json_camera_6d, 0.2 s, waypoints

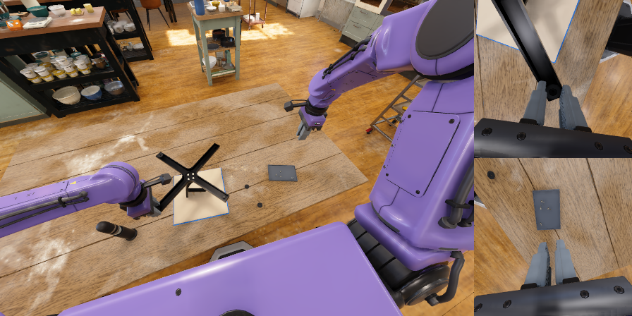R 256 -91 627, 0 56 83, -10 -83 55, 13. L -275 171 530, 0 56 83, 37 77 -52, 23. Base. Camera 751, 0 -56 -83
{"right": {"position": [0.256, -0.091, 0.627], "rotation": [-0.995, 0.077, -0.057, -0.096, -0.828, 0.552], "gripper": 0.013}, "left": {"position": [-0.275, 0.171, 0.530], "rotation": [0.927, -0.310, 0.210, 0.374, 0.769, -0.518], "gripper": 0.023}, "base": [0.000, 0.000, 0.000]}

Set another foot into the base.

{"right": {"position": [0.256, -0.091, 0.627], "rotation": [-0.995, 0.077, -0.057, -0.096, -0.828, 0.552], "gripper": 0.013}, "left": {"position": [-0.275, 0.172, 0.530], "rotation": [0.927, -0.309, 0.210, 0.374, 0.769, -0.518], "gripper": 0.038}, "base": [0.000, 0.000, 0.000]}
